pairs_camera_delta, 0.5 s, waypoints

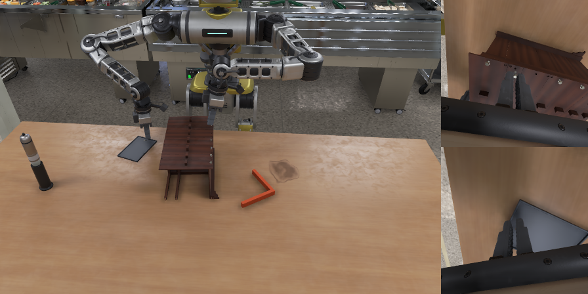R -307 -51 1478, 1 79 61, 25 59 -77, 7. L -36 -96 1277, -19 79 59, 6 61 -79, 6. Base. Camera 888, -1 -79 -61

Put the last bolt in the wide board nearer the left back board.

R: position x=-4 y=+3 z=+0 rotation rx=+0.0 ry=+1.4 rz=+1.0 grip=+1 | L: position x=+2 y=+2 z=+4 grip=-6 | base forward=+0 left=+0 turn_left=+0.0
